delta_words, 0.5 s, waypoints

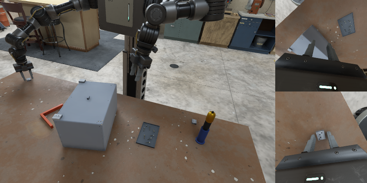R -788 657 1027, 0 100 0, 75 0 66, 39. L 7 392 674, -23 97 1, 50 13 -86, 39. Base. Camera 678, 3 58 81, 100 -5 0

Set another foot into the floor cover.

R left 1 down 6 tipaway 0 L right 0 B500500500
